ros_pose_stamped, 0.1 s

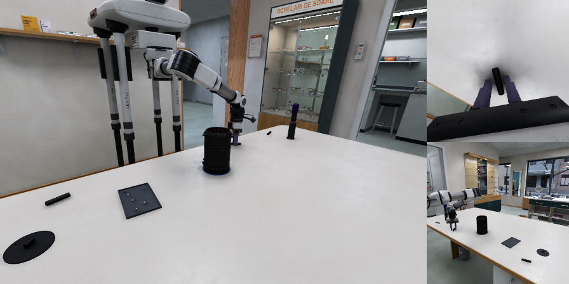R 572 250 14, -1 0 -100, 77 -64 0, 28. Base. Camera 1261 -509 377, -71 62 -34, 65 76 3
pose: {position: {x: 0.5721, y: 0.2502, z: 0.0144}, orientation: {x: -0.905, y: -0.426, z: 0.003, w: 0.000}}
gripper: {position: 0.0284}
base: {forward: 0.0000, left: 0.0000, turn_left: 0.000}

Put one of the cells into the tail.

pose: {position: {x: 0.5722, y: 0.2501, z: 0.0144}, orientation: {x: -0.907, y: -0.422, z: 0.002, w: 0.005}}
gripper: {position: 0.0254}
